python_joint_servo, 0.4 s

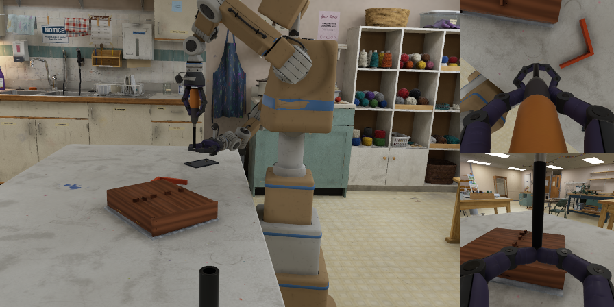R joints 24 21 -79 93 16 4 119, 367 82 171, 50 87 -1, 87 -50 0, 0, tips 0 -8 130, 0 6 130. L joints 130 4 -117 99 -57 35 -25, 365 80 313, 0 -4 -100, 85 -53 2, 23, tips 0 19 145, 0 -21 145. Torso joints 544. Base. Camera 61 1543 506, 11 -97 -23, -99 -12 3
right.servo_j([0.422, 0.364, -1.376, 1.627, 0.283, 0.066, 2.084])
right.gripper.move(0.000)
right.move_thumb(0.000, -0.008, 0.130)
right.move_index(0.000, 0.006, 0.130)
left.servo_j([2.271, 0.062, -2.043, 1.727, -1.000, 0.605, -0.432])
left.gripper.move(0.023)
left.move_thumb(0.000, 0.019, 0.145)
left.move_index(0.000, -0.021, 0.145)
torso.move(0.544)
base.move(0.000, 0.000, 0.000)

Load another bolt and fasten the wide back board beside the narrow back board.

right.move_thumb(0.000, -0.003, 0.126)
right.move_index(0.000, -0.001, 0.126)
left.servo_j([2.321, 0.015, -2.145, 1.691, -0.883, 0.689, -1.066])
left.gripper.move(0.008)
left.move_thumb(0.000, -0.009, 0.132)
left.move_index(0.000, 0.019, 0.122)
